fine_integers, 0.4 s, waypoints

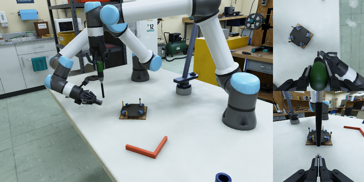R 561 -104 826, -69 57 -44, 64 77 0, 2. L 534 -81 1033, 0 0 -100, 100 -8 0, 36. Camera 917 860 1295, -50 -78 -38, -83 55 -5
56109,-10396,82599,-6903,-19299,-4350,173,53388,-8108,103259,23118,21238,12,3622

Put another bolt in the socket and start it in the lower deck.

55283,-9716,82600,-6922,-19314,-4365,39,53381,-8108,103343,23114,21238,20,2644
